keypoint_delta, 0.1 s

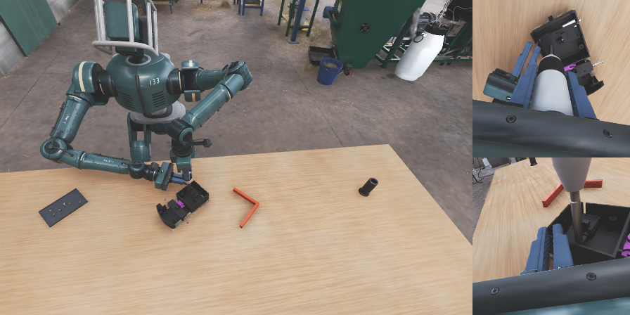R -157 796 548, 97 20 -9, -9 0 -100, 7. L -143 685 511, -1 100 1, 15 1 -99, 37. Base. Camera 863, 5 75 65, 100 -6 0

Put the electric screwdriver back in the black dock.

R499503500500503504499504495 L500496501496500532507500462 B500500500
